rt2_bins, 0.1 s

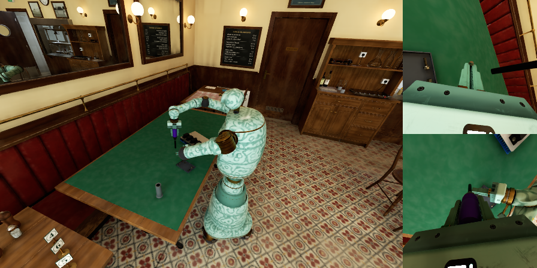R 547 0 250, 0 0 -100, -87 -50 0, 37. L 514 26 74, 88 25 -40, 46 -57 68, 4. Base. Camera -81 1052 996, 30 -80 -52, -93 -37 4

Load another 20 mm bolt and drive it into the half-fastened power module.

0 128 128 128 128 128 128 192 130 126 128 150 124 122 254 128 128 128
